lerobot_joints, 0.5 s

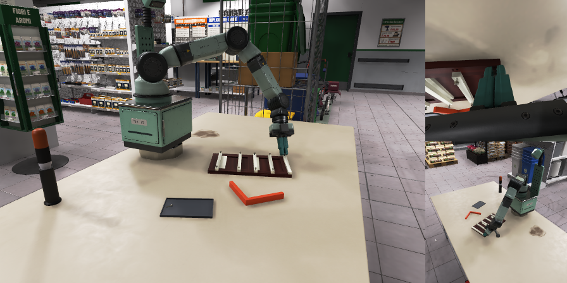R joints -43 69 -18 84 -28 35 120, 521 149 32, 26 -45 -85, 87 50 0, 6. Camera 700 -980 450, -39 86 -32, 91 41 0
{"j1.pos": -42.7, "j2.pos": 68.8, "j3.pos": -17.6, "j4.pos": 83.9, "j5.pos": -28.0, "j6.pos": 34.7, "j7.pos": 119.6, "grip.pos": 6}

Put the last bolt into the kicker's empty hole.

{"j1.pos": -42.7, "j2.pos": 68.8, "j3.pos": -17.6, "j4.pos": 83.9, "j5.pos": -28.0, "j6.pos": 34.7, "j7.pos": 119.6, "grip.pos": 22}
